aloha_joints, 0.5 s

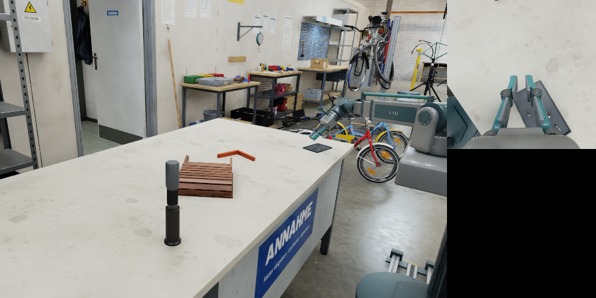R joints 38 84 47 47 44 -81 87, 591 -225 84, 48 50 -72, 75 -66 3, 15. Torso joints 580. Base. Camera 84 1434 540, 51 -80 -31, -83 -55 4
[0.667, 1.458, 0.047, 0.047, 0.765, -1.422, 1.510, 0.16, 0.580, 0.000, 0.000, 0.000]

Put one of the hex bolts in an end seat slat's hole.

[0.741, 1.363, 0.056, 0.056, 0.801, -1.369, 1.478, 0.16, 0.580, 0.000, 0.000, 0.000]
